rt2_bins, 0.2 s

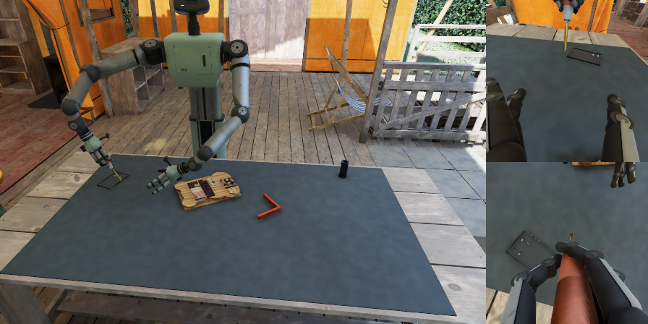R 518 -402 175, -2 41 -91, 90 41 16, 25, tips 0 -14 143, 23 -8 143, 0 28 148, -23 -1 145. L 516 -158 88, 0 -91 -42, -100 0 0, 126, tips 0 76 145, 23 -102 130, 0 -74 147, -23 -102 129. Base. Camera 1805 406 987, -85 -7 -52, -9 100 0

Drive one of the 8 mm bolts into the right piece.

0 128 128 128 128 128 128 236 128 128 128 128 128 128 128 128 128 128 128 128 128 128 128 128 128 128 0 128 128 128 128 128 128 128 128 128 128 128 128 128 115 128
